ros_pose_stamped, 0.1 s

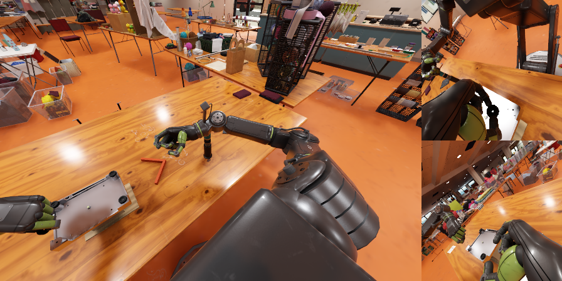R 409 -119 252, -34 90 -26, 94 35 0, 22, tips 17 21 107, 17 72 108, 6 44 74, -10 40 66, -22 39 60. L 431 221 188, 9 -1 -100, 53 84 4, 10, tips 17 -29 107, 18 -64 108, 6 -45 63, -11 -43 56, -22 -42 51. Base. Head -40 46. Camera 83 -52 618, 52 -45 -73, -65 -76 0
right_pose: {position: {x: 0.4086, y: -0.1189, z: 0.2520}, orientation: {x: -0.451, y: -0.652, z: -0.347, w: 0.501}}
right_gripper: {position: 0.0217}
right_thumb: {thumb_x: 0.0166, thumb_y: 0.0214, thumb_z: 0.1067}
right_index: {index_x: 0.0166, index_y: 0.0724, index_z: 0.1078}
right_middle: {middle_x: 0.0060, middle_y: 0.0437, middle_z: 0.0742}
right_ring: {ring_x: -0.0096, ring_y: 0.0398, ring_z: 0.0662}
right_little: {little_x: -0.0216, little_y: 0.0393, little_z: 0.0598}
left_pose: {position: {x: 0.4311, y: 0.2210, z: 0.1876}, orientation: {x: 0.279, y: 0.959, z: 0.007, w: 0.042}}
left_gripper: {position: 0.0102}
left_thumb: {thumb_x: 0.0172, thumb_y: -0.0290, thumb_z: 0.1067}
left_index: {index_x: 0.0176, index_y: -0.0637, index_z: 0.1079}
left_middle: {middle_x: 0.0063, middle_y: -0.0448, middle_z: 0.0626}
left_ring: {ring_x: -0.0105, ring_y: -0.0426, ring_z: 0.0559}
left_little: {little_x: -0.0218, little_y: -0.0418, little_z: 0.0506}
base: {forward: 0.0000, left: 0.0000, turn_left: 0.000}
head: {pan: -0.705, tilt: 0.811}

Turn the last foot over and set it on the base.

right_gripper: {position: 0.0216}
right_index: {index_x: 0.0166, index_y: 0.0724, index_z: 0.1077}
right_middle: {middle_x: 0.0060, middle_y: 0.0439, middle_z: 0.0736}
right_ring: {ring_x: -0.0096, ring_y: 0.0397, ring_z: 0.0662}
right_little: {little_x: -0.0213, little_y: 0.0393, little_z: 0.0590}
left_pose: {position: {x: 0.4233, y: 0.2260, z: 0.1731}, orientation: {x: 0.262, y: 0.965, z: 0.003, w: 0.001}}
left_gripper: {position: 0.0000}
left_thumb: {thumb_x: 0.0176, thumb_y: -0.0340, thumb_z: 0.1048}
left_index: {index_x: 0.0189, index_y: -0.0571, index_z: 0.1054}
left_middle: {middle_x: 0.0063, middle_y: -0.0448, middle_z: 0.0625}
left_ring: {ring_x: -0.0107, ring_y: -0.0429, ring_z: 0.0556}
left_little: {little_x: -0.0214, little_y: -0.0418, little_z: 0.0506}
base: {forward: 0.0000, left: 0.0002, turn_left: 0.000}
head: {pan: -0.703, tilt: 0.812}
